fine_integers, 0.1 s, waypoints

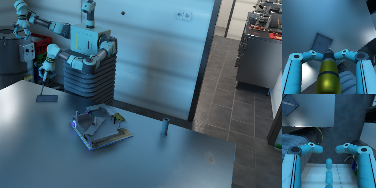R 356 -370 348, -1 0 -100, -34 -94 0, 36, tips 0 -26 133, 23 13 133, -22 13 133. L 476 -41 152, 13 -25 -96, 9 -96 27, 28, tips 0 22 133, 17 -13 131, -21 -8 131. Base. Camera 1734 1353 1025, -80 -39 -46, -49 86 11
35615,-37048,34756,-30906,5421,91,3594,0,-2597,13265,2270,1331,13273,-2208,1302,13257,47557,-4069,15224,28674,1536,1736,2802,0,2194,13285,1727,-1289,13148,-2120,-764,13057,0,0,0

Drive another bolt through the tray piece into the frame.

35578,-37049,34773,-30936,5459,134,3701,0,-2683,13271,2342,1365,13273,-2136,1220,13189,45835,92,13081,25419,1444,2861,1341,0,951,12447,-607,-211,11251,399,85,11081,-10,54,2
